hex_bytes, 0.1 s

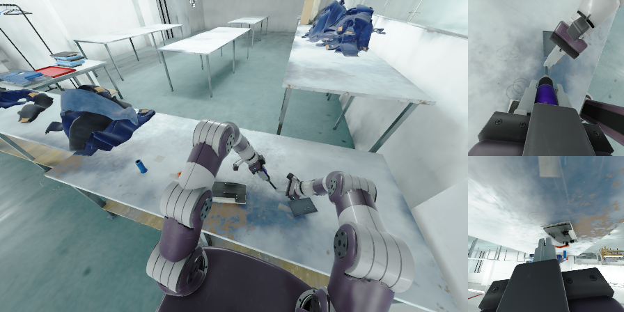R 246 745 468, -56 73 39, -39 18 -90, 2. L 151 623 483, 55 83 -6, -2 -6 -100, 37. Base. Camera 894, 0 71 70, 100 0 0

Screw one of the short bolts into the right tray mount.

800800800800800800FFF7FD8058027FA8097FFFFF800800800
